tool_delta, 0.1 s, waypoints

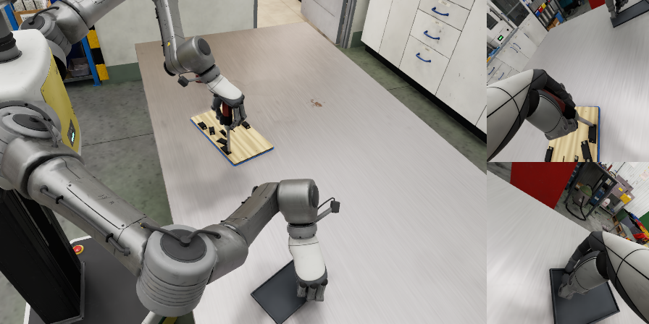R 158 784 422, 3 100 1, 13 1 -99, 0, tips 18 39 122, 19 62 123, 7 47 80, -11 43 71. L -47 658 904, -2 100 4, -92 -4 38, 20, tips 15 -30 134, 25 -66 135, 7 -66 135, -11 -47 60. Base. Camera 794, 0 67 74, 100 0 0

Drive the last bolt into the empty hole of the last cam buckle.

R500500501500500500501t500500500i500501501m500500500r500500500 L500501501500500500485t491469488i498515494m500513494r500500500 B500499500
